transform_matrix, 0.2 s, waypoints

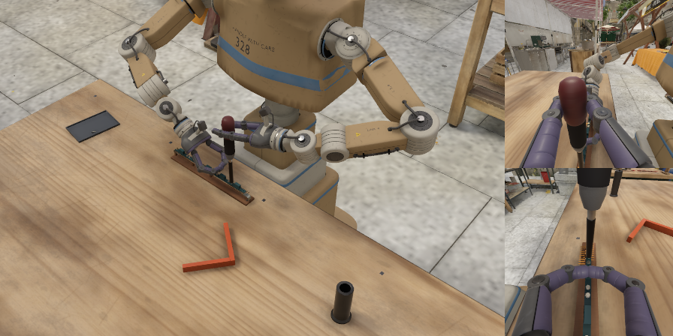R 372 94 57, 0 86 -50, 100 0 0, 0, tips 0 -6 130, 0 4 130. L 356 115 226, 14 -98 -12, -99 -14 3, 16, tips 0 -6 151, 0 -39 157. Base. Camera 1220 992 1178, -55 -50 -67, -67 74 -1
right matrix: 0.001 1.000 -0.005 0.372 0.504 0.003 0.864 0.094 0.864 -0.004 -0.504 0.057; gripper: 0.000; thumb: 0.000 -0.006 0.130; index: 0.000 0.004 0.130
left matrix: 0.050 -0.989 0.138 0.356 -0.112 -0.143 -0.983 0.115 0.992 0.033 -0.118 0.226; gripper: 0.016; thumb: 0.000 -0.006 0.151; index: 0.000 -0.039 0.157
base: 0.000 0.000 0.000

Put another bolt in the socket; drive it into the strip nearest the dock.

right matrix: 0.001 1.000 -0.004 0.372 0.503 0.003 0.864 0.094 0.864 -0.003 -0.503 0.057; thumb: 0.000 -0.004 0.128; index: 0.000 0.000 0.128
left matrix: 0.048 -0.989 0.138 0.356 -0.114 -0.143 -0.983 0.116 0.992 0.032 -0.119 0.226; gripper: 0.001; thumb: 0.002 -0.059 0.108; index: -0.002 0.026 0.140
